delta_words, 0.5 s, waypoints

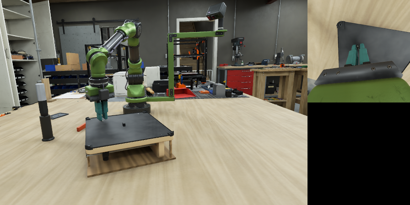R -208 198 719, -4 99 12, 79 -4 61, 11. Camera 301, -1 20 98, 100 3 0

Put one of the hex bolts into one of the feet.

R left 5 down 2 away 6 tipnear 24 tipright 24
